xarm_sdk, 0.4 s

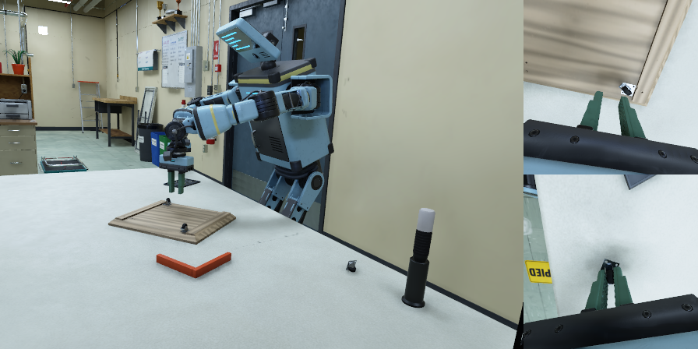R 395 -304 42, 1 0 -100, 95 30 1, 11. L 621 262 77, -1 0 -100, 59 -81 0, 26. Base. Camera 1089 1503 419, -54 -82 -20, -84 54 6
right.set_servo_cartesian([395.0, -304.2, 42.0, 179.5, 0.0, 107.6])
right.set_gripper_position(86)
left.set_servo_cartesian([621.3, 262.2, 77.2, -179.8, 0.3, 35.8])
left.set_gripper_position(203)
base.move(0.0, 0.0, 0.0)

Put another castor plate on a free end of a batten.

right.set_servo_cartesian([396.8, -229.6, 55.5, 179.5, 0.1, 142.2])
right.set_gripper_position(2)
left.set_servo_cartesian([621.5, 262.4, 77.2, -179.8, 0.3, 35.8])
base.move(0.1, 0.3, 0.0)
